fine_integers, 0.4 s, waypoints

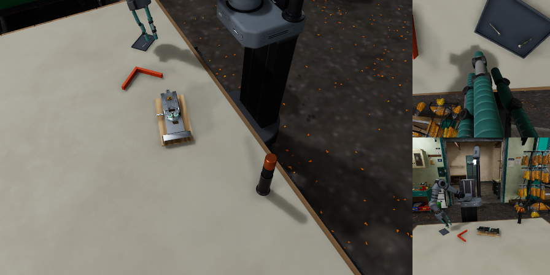R 407 -218 65, -11 38 -92, 29 -87 -40, 36. Base. Camera 745 1045 1025, -25 -53 -81, -89 45 -2
40717,-21769,6506,-27005,-4253,629,3584,0,0,0

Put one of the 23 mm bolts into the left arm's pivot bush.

39477,-28741,5654,-28808,-4665,517,3585,0,2,0
